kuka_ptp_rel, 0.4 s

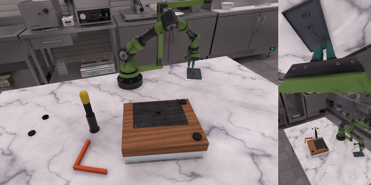R joints -50 50 56 101 151 -59 172, -23 452 36, -11 7 -99, -55 -83 0, 16. Camera 941 -127 592, -80 16 -58, 23 97 -5

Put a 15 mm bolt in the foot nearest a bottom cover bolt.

PTP_REL {A1 -8.27, A2 -1.78, A3 -8.07, A4 -3.48, A5 4.94, A6 -3.19, A7 -0.24}
GRIP(13.0)
